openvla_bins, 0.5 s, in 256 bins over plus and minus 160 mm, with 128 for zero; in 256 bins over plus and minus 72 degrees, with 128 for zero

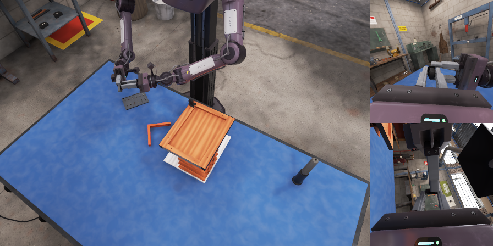R -322 -180 1231, 14 61 -78, -7 -78 -62, 29. L -296 -184 1219, -99 15 -7, -14 -61 78, 20. Base. Camera 1186, -4 -56 -83

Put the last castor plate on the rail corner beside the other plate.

128 128 128 128 128 128 124 128 128 128 128 128 128 1 128 128 128
